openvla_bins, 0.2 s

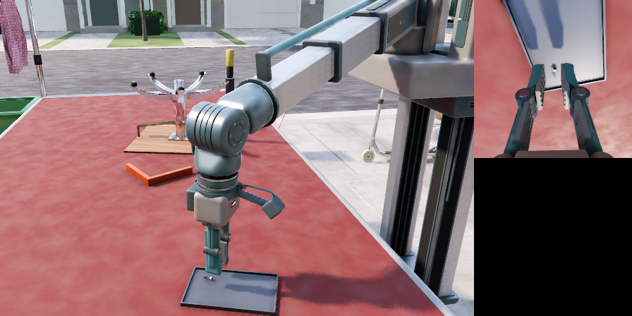R -32 169 700, -2 93 37, -35 34 -88, 18. Base. Camera 456, 0 -93 -36

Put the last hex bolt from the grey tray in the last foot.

127 134 129 128 134 131 47 128 128 128
